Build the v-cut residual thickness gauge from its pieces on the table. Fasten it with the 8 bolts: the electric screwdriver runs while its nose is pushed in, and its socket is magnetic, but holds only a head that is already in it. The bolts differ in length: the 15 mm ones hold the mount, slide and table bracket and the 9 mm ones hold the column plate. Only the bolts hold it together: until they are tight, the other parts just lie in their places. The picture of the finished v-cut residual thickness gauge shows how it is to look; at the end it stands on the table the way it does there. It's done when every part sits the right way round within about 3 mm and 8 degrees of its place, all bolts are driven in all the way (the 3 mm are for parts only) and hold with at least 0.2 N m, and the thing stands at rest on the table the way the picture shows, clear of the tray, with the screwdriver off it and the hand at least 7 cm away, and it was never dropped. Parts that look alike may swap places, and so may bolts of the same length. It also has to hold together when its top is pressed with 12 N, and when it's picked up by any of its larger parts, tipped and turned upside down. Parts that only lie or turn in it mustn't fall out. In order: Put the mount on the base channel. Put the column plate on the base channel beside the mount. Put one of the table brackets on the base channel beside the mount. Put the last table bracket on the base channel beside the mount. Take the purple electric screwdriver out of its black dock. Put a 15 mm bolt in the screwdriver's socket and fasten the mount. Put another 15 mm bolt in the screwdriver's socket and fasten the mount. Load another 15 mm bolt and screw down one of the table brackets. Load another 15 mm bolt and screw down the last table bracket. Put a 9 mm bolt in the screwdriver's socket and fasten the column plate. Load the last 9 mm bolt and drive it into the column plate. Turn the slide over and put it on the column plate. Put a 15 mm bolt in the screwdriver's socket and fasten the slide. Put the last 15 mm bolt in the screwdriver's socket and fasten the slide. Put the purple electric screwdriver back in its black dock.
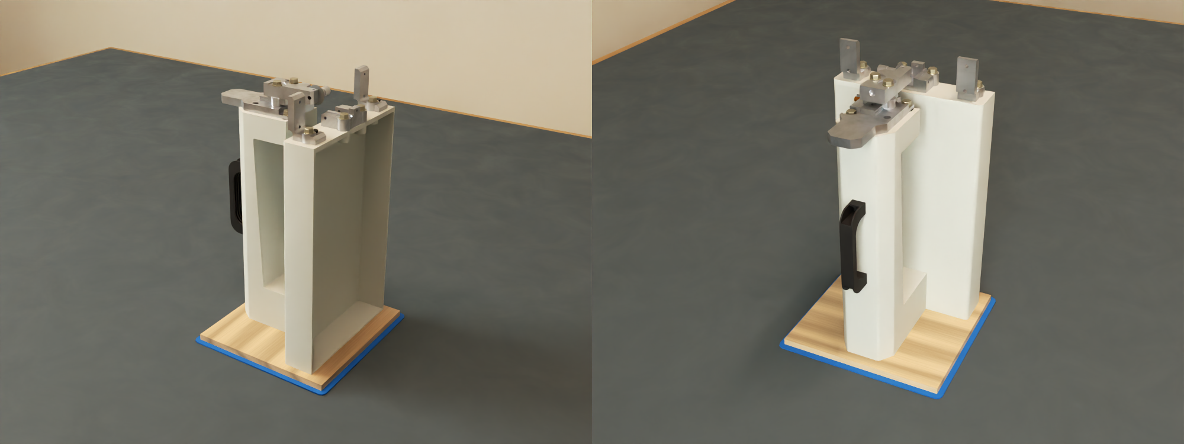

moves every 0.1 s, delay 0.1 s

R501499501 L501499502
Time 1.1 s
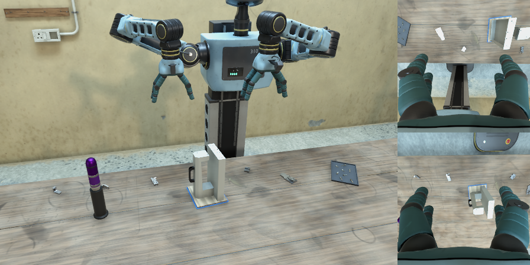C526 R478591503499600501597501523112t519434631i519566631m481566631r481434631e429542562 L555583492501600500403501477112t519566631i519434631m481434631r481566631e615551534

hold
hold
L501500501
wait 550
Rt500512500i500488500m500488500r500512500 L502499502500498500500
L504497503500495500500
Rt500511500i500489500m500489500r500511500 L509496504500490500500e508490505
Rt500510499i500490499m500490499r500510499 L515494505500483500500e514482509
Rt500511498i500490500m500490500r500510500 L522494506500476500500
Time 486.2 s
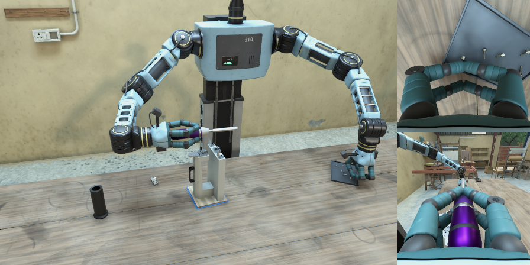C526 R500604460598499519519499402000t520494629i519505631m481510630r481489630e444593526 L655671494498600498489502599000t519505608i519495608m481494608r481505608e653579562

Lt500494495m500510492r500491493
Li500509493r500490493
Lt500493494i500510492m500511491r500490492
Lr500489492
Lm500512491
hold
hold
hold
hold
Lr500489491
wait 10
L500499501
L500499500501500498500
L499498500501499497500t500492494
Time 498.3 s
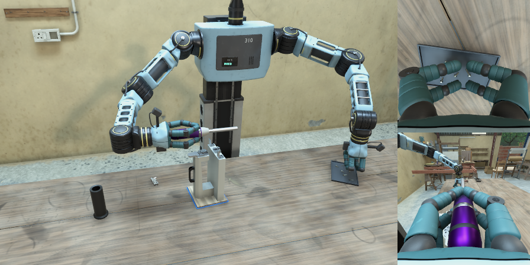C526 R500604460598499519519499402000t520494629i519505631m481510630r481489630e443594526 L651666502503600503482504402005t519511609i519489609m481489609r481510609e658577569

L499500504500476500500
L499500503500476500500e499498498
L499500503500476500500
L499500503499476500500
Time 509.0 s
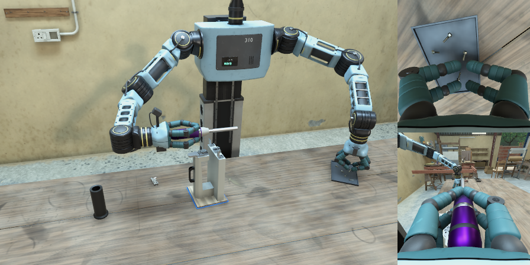C526 R500604460598499519519499402000t520494629i519505631m481510630r481489630e444593526 L652668504500600502589501454006t519511609i519489609m481489609r481511609e659578572

L503500500500480500500
L503500500500483500500
L503499501500486500500
L502499501500489500500
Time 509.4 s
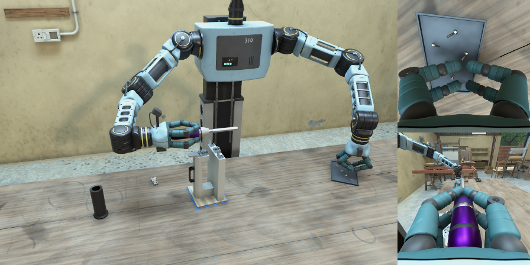C526 R500604460598499519519499402000t520494629i519505631m481510630r481489630e443594526 L653668503500600503597501476006t519511609i519489609m481489609r481511609e659578571

L501499501500491500500
hold
hold
L500500501
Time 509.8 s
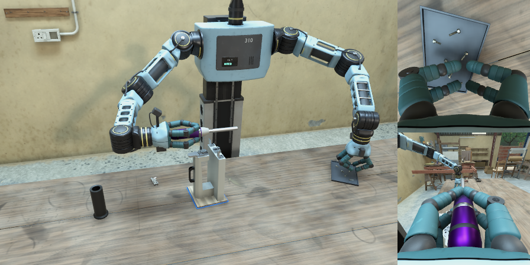C526 R500604460598499519519499402000t520494629i519505631m481510630r481489630e443594526 L654668503500600503599501486006t519511609i519489609m481489609r481511609e659578571

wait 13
L500500501500502500500
L499501501500505500500
L498502502500510500500
L498504502500515500500
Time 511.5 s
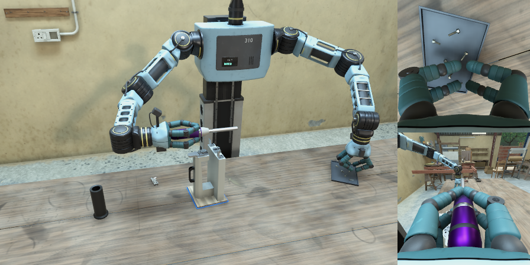C526 R500604460598499519519499402000t520494629i519505631m481510630r481489630e443594526 L654668503500600503598501483006t519511609i519489609m481489609r481511609e659578571

L497505502500519500500
L497506502500521500500
L497506502500521500500
L497505503499521500500
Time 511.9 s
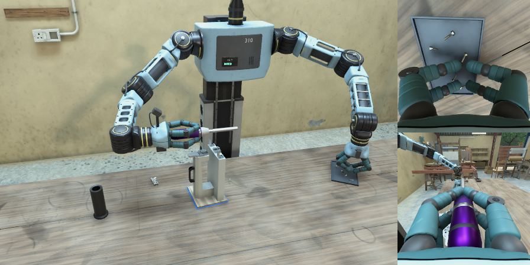C526 R500604460598499519519499402000t520494629i519505631m481510630r481489630e443594526 L653670504500600503593501464006t519511609i519489609m481489609r481511609e658579571

L497505502499520500500
L497506502499519500500
L498507502500515500500
L499509502500510500500
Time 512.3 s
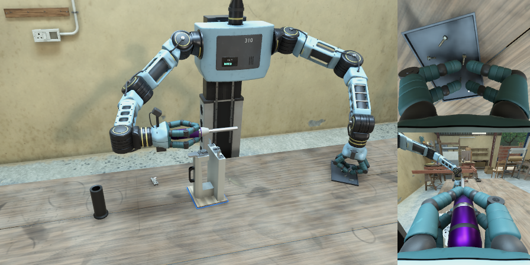C526 R500604460598499519519499402000t520494629i519505631m481510630r481489630e443594526 L652672504501600502582501443006t519511609i519489609m481489609r481511609e658580571

L499509501500505500500
L500508501
L500506501
Lm500500501r500501501
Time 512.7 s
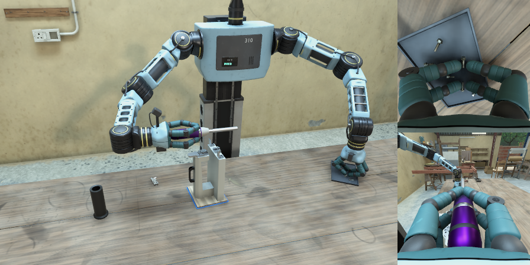C526 R499604460598499519519499402000t520494629i519505631m481510630r481489630e443594526 L651675504501600502576501435005t519511609i519489609m481489608r481510608e657581570

L500506502t500495500i500504500m500504501r500496501
Li500504501
Li500504501
Lt500497501i500504501m500503502r500497502
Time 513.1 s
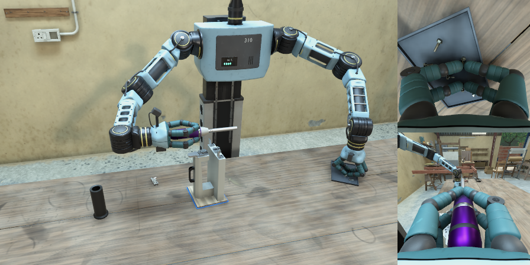C526 R499604460598499519519499402000t520494629i519505631m481510630r481489630e444594526 L651675504501600502576500435000t519507608i519492608m481492607r481507607e657581570

Lt500499500i500501499m500501500r500499500
Lt500499499i500502498m500502499r500498499
hold
hold
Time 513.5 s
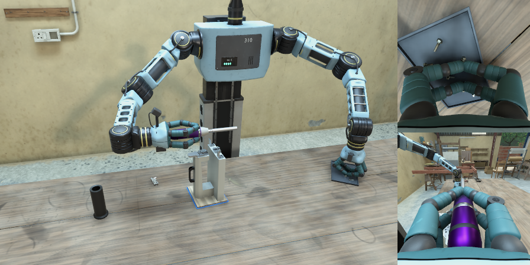C526 R499604460598499519519499402000t520494629i519505631m481510630r481489630e444594526 L651675504501600502576500435000t519505607i519494607m481494607r481505607e657581570

L500504502i500501501m500500501r500500501
L500503502
L500498502
L500494502
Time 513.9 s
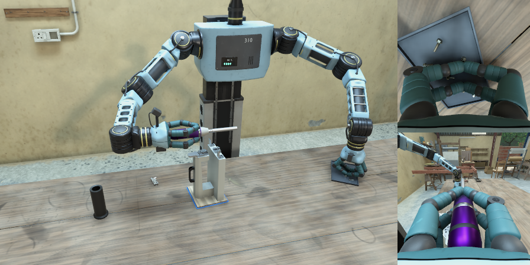C526 R499604460598499519519499402000t520494629i519505631m481510630r481489630e444594526 L651675504501600502576501435000t519505607i519494607m481494606r481505606e657581570

L500490502i500501500
L500488502500500500500t500499500i500502499m500502499r500498499
L499491502t500498499i500503498r500497498
L499495501m500504498r500496498
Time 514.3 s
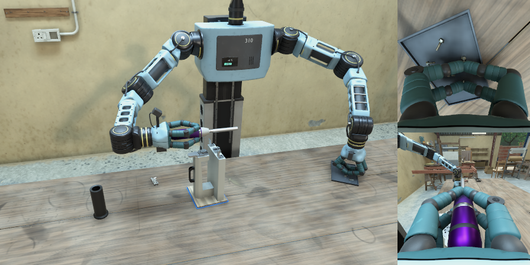C526 R500604460598499519519499402000t520494629i519505631m481510630r481489630e443594526 L651672504501600502576501435000t519505608i519495608m481494607r481505607e658580571

Lt500497499i500504497
Li500505497m500504498r500496498
Lt500496498i500506496m500505497r500495497
Lt500496497i500507495m500506496
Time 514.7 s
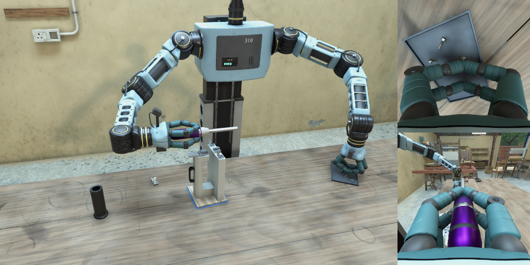C526 R500604460598499519519499402000t520494629i519505631m481510630r481489630e443594526 L651672504501600503576501435000t519505608i519495608m481495607r481504607e658580571

Lt500495497i500508494r500494496
Lt500495496m500507495r500493495
Li500509493
Lt500494495i500510492r500492494
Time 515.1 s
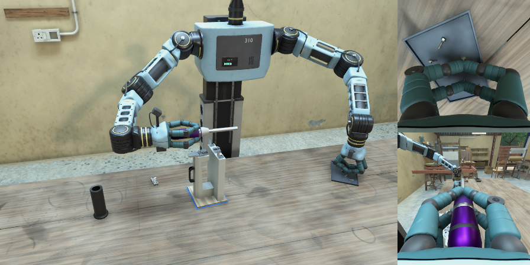C526 R500604460598499519519499402000t520494629i519505631m481510630r481489630e443594526 L651672504501600503576501435000t519504608i519495608m481496607r481504607e658580571

Lm500508494
Li500511491r500491493
Lt500493495m500509493
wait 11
Li500512490
hold
hold
hold
hold
hold
R504498502 L500498501500502500500
R509497503 L500495501500504500500
R518498505 L499491500500508500500
R528500507 L497486500500512501500
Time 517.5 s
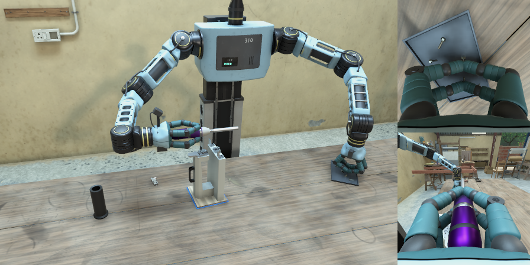C526 R501604460598499519519499402000t520494629i519505631m481510630r481489630e443594526 L651671504501600503575501433000t519504608i519495609m481496607r481504607e658579571

R537502509 L495482499500517501500
R542504511499499500500e507508501 L494479499500520501500
R539505511 L492478498500522500500
R532506509 L489478498500523500500
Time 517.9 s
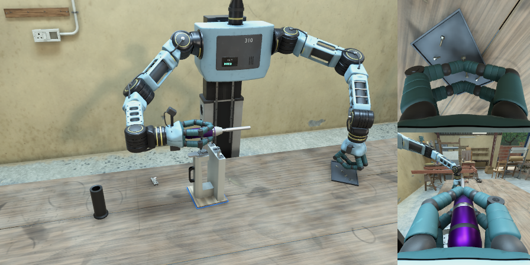C526 R512604463598499520520499402000t520494629i519505631m481510630r481489630e445597527 L649666504501600502562501422000t519504608i519495609m481496607r481504607e659577572

R521505506 L488479497501523501500
R513503504 L487479496501523501500
R506501503 L486480496501523501500
L485480496500523501500
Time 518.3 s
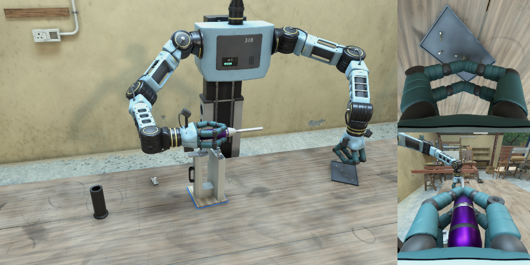C526 R521606465598499520520499402000t520494629i519505631m481510630r481489630e447599527 L646658502501600503539502408000t519504608i519495608m481496607r481504607e660575572

L484480496500524501500e499492494
L483480496500524501500
L482481495500523500500
L482483495500523500500
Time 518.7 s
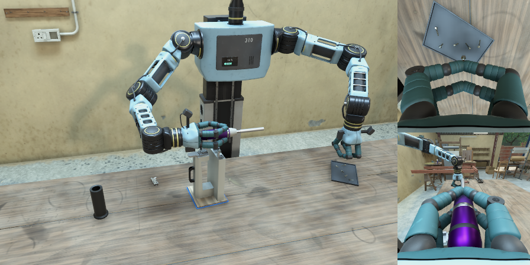C526 R522607465598499520520499402000t520494629i519505631m481510630r481489630e447599528 L640652501501600502511502401000t519504608i519495608m481496607r481504607e660572571

L482484495500523500500
L482483495500523501500
L483483495501523501500
L482483495501523501500
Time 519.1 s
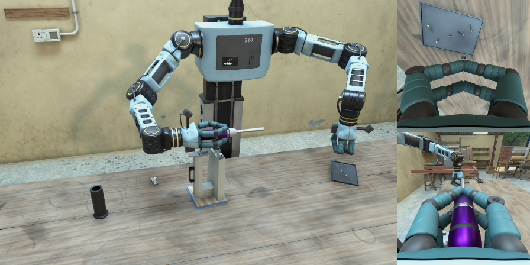C526 R522607465598499520520499402000t520494629i519505631m481510630r481489630e447599528 L634646499502600502483502401000t519504608i519495608m481496607r481504607e659571568

L482483495500523501500
L481483494500523501500
L481483495500523501500
L481484495500524500500
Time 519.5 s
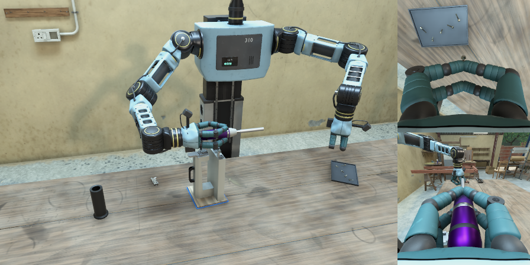C526 R521607465598499520520499402000t520494629i519505631m481510630r481489630e447599528 L628640497501600502457503410000t519504608i519495608m481496607r481504607e658569565

L481484495500523500500
L481485495500523500500
L480486494500523501500
L481486494500524501500
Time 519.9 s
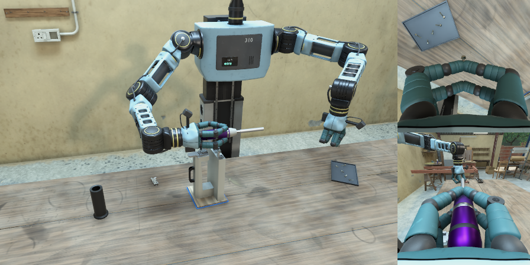C526 R521607465598499520520499402000t520494629i519505631m481510630r481489630e447599528 L621635495502600502434503425000t519504608i519495608m481496607r481504607e656568561

L481486494500523501500
L481486494500523501500e491493486
L481486495500523501500
L480486495500523501500
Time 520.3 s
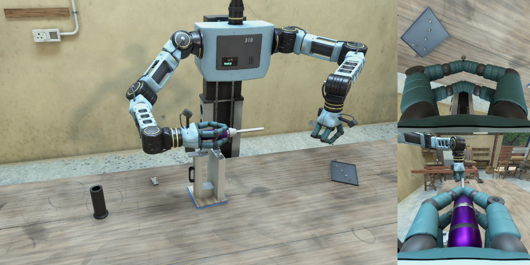C526 R521607465598499520520499402000t520494629i519505631m481510630r481489630e447599528 L615630492502600502415502447000t519504608i519495608m481496607r481504607e653566557

L481486495500523500500
L480487495500523500500
L480488495500523500500
L480488495500523501500
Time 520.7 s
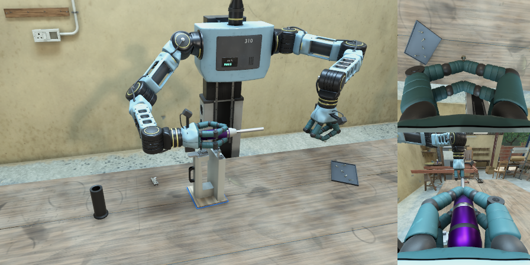C526 R521607465598499520520499402000t520494629i519505631m481510630r481489630e446599528 L607625490502600502403502475000t519504608i519495608m481496607r481504607e649564552

L479488494499524501500
L480487494499524501500
L479487494499523501500
L479487494500523500500
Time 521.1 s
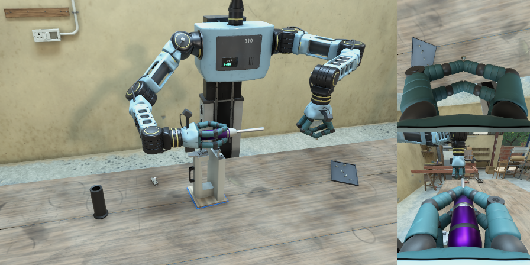C526 R521607465598499520520499402000t520494629i519505631m481510630r481489630e446599528 L600621487502600501400502504000t519504608i519495608m481496607r481504607e645563548

L479487494500523500500
L480487494500523500500
L480488495500523501500
L480488494499523501500
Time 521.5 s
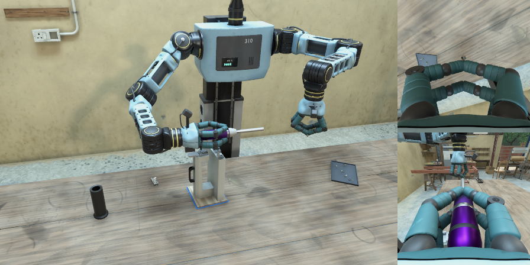C526 R521607465598499520520499402000t520494629i519505631m481510630r481489630e446599528 L594617485502600501404502528000t519504608i519495608m481496607r481504607e641561544

L480488494499523501500
L480488494499523500500
L479488494499523500500
L479489495500523500500
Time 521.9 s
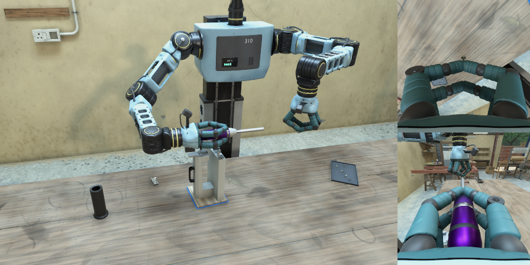C526 R521607465598499520520499402000t520494629i519505631m481510630r481489630e446599528 L587613482501600500415501553000t519504608i519495608m481496607r481504607e636560540

L479490495500523501500
L479490495500523501500
L479491494499524501500
L479491494499524500500
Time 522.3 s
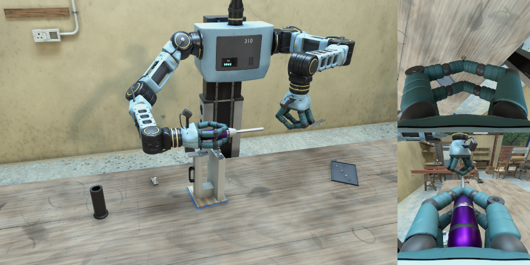C526 R521607465598499520520499402000t520494629i519505631m481510630r481489630e446599528 L579610480501600500433501574000t519504608i519495608m481496607r481504607e630559537

L479492494499523500500
L479493494499523500500
L480495494499522501500
L482496495499520501500
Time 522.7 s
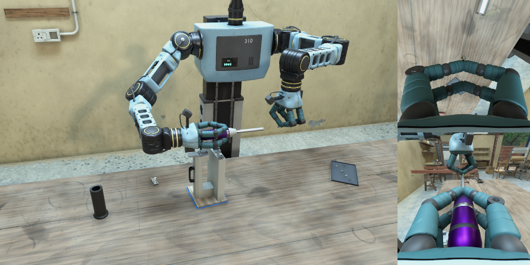C526 R521607465598499520520499402000t520494629i519505631m481510630r481489630e446599528 L572607477501600499457501590000t519504608i519495608m481496607r481504607e623557534

L487498496499515500500
L491499498499510500500
L495500500500506500500
hold
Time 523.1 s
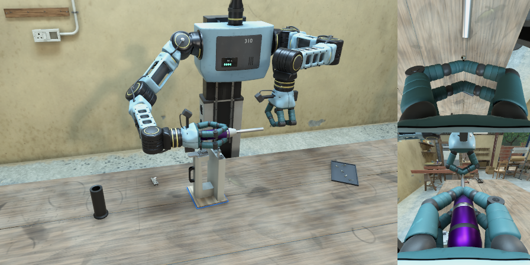C526 R521607465598499520520499402000t520494629i519505631m481510630r481489630e446599528 L566607475500600499476502597000t519504608i519495608m481496607r481504607e617557532

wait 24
Li500511489
hold
hold
hold
hold
hold
hold
hold
hold
R502498502
R504497502
R506497503
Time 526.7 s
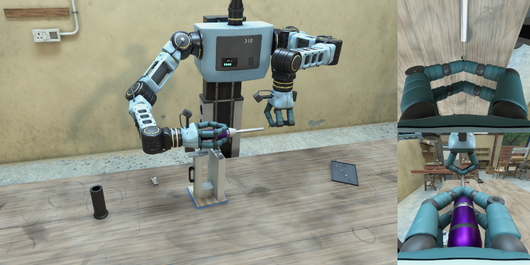C526 R521607465598499520520499402000t520494629i519505631m481510630r481489630e446599528 L566607475500600499478501598000t519504608i519495608m481496607r481504607e617557532

R507496503
R507496503
R507495503
R507495503
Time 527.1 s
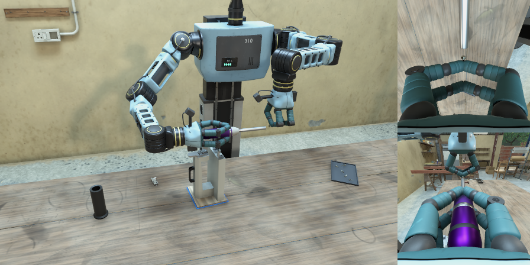C526 R524606465598499520520499402000t520494629i519505631m481510630r481489630e447599528 L566607475500600499478501598000t519504608i519495608m481496607r481504607e617557532

R506496503 L501499501
R504497503
hold
hold
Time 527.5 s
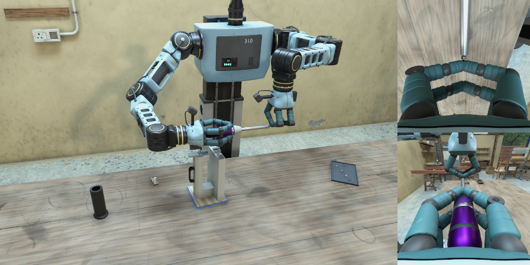C526 R525605466598499520520499402000t520494629i519505631m481510630r481489630e447600528 L566607475500600499478501598000t519504608i519495608m481496607r481504607e617557532

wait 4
R501498501
R502498501
R503498501
R504499502 Lt500494495
R505499502
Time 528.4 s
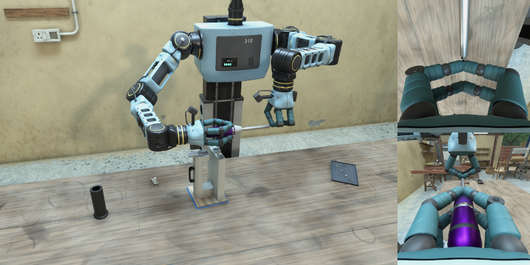C526 R526605466598499520520499402000t520494629i519505631m481510630r481489630e447600527 L566607475500600499478501598000t519504608i519495608m481496607r481504607e617557532

R506499503
R508498503
R509499504
R508499504 Lt500494496i500511490
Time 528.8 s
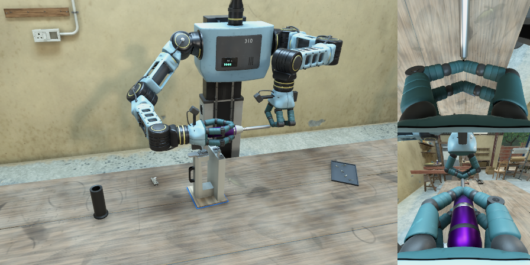C526 R527605466598499520520499402000t520494629i519505631m481510629r481489630e447600527 L567607475500600499478501597000t519504608i519495608m481496607r481504607e617557532

R508499503 Lt500496498i500508493m500506496r500494496
Lt500497498i500507494m500505497r500496497
Li500508493r500495496
Lt500496497i500508492m500506496r500494496
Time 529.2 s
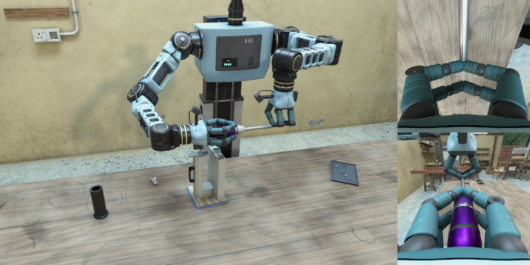C526 R528605466598499520520499402000t520494629i519505631m481510629r481489630e448600527 L567607475500600499478501597000t519505609i519495609m481496607r481504607e617557532

R504499503 Lt500495497i500509492m500507495r500494495
R502499503e501497499 Li500509491r500493494
R500499502 Lt500495496i500510491m500508494
R499499502 Lt500494496i500510490r500492494
Li500511489m500509493r500492493
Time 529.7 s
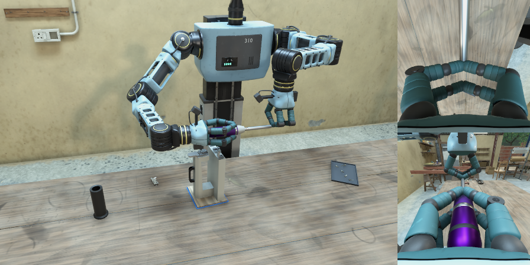C526 R528605466598499520520499402000t520494629i519505631m481510629r481489630e448599527 L566607475500600499478501597000t519504609i519495609m481496607r481504607e617557532

Lt500494495r500491493
Lt500493495i500512489
Lm500509492r500491492
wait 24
Li500512488
hold
hold
hold
hold
hold
hold
hold
hold
hold
hold
hold
hold
hold
Lt500497497i500506494m500505496r500495496
Lt500500501i500500501m500501500r500501500
Lt500502500i500498500m500498500r500502500
Lt500505500i500495500m500495500r500504500
Lt500505500i500494500r500504500
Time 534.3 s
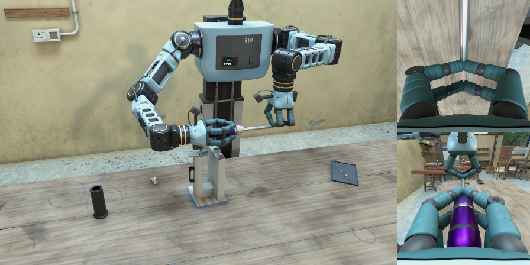C526 R527605466598499520520499402000t520494629i519505631m481510629r481489630e447599527 L566607475500600499478501598000t519505609i519495609m481495608r481505608e617557532

Lt500504500i500496500
R501498501 Lt500503500m500498500
Lm500498501r500502501
R500498501 Lt500501500
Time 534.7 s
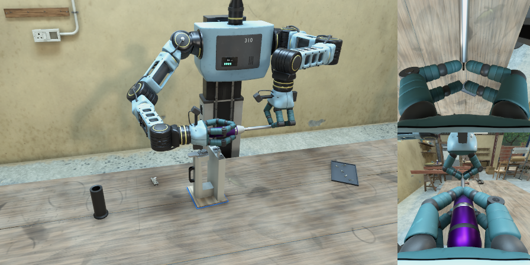C526 R528605466598499520520499402000t520494629i519505631m481510629r481489630e448599527 L566607475500600499478501598005t519511609i519489609m481491608r481509608e617557531

R499498502
R496498501 Lm500499501
R493499500
R491498499500500502500 Lr500501500
R490496500499500504500
